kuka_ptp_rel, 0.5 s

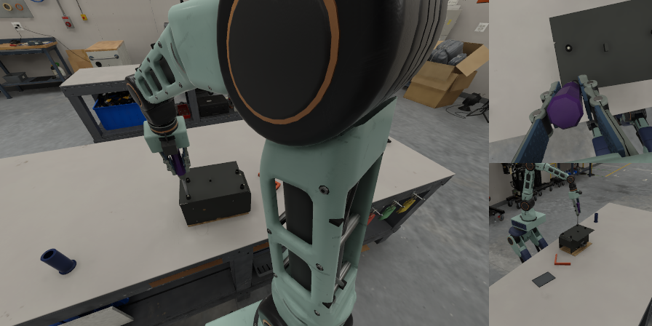R joints -19 7 4 106 -8 53 28, 484 163 299, 27 0 -96, 0 -100 0, 28. Torso joints 305. Base. Camera 0 108 691, 72 -25 -65, -32 -95 0

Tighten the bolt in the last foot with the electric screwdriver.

PTP_REL {A1 0.03, A2 0.22, A3 -0.01, A4 -0.59, A5 0.02, A6 0.34, A7 -0.10}
GRIP(0.4)
